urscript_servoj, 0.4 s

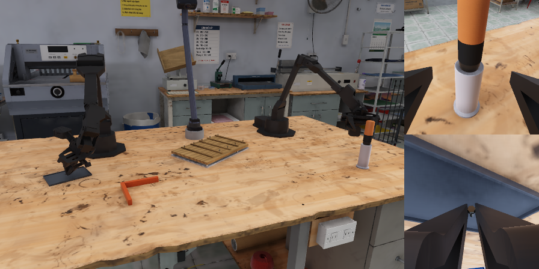R joints -5 14 120 -32 69 -40, 332 -595 787, -35 -46 -81, 80 -61 0, 6. L joints -31 19 110 88 60 57, 548 558 897, 77 -54 -34, -58 -82 1, 63. Camera 1417 -471 1230, -90 33 -29, 34 94 1
servoj([-0.0891, 0.2506, 2.1003, -0.5540, 1.2106, -0.6984]) # right
rq_move(232) # right
servoj([-0.5417, 0.3245, 1.9185, 1.5332, 1.0401, 0.9877]) # left
rq_move(12) # left

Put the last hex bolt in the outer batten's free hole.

servoj([0.0334, 0.1802, 2.0694, -0.5360, 1.2022, -0.6003]) # right
rq_move(255) # right
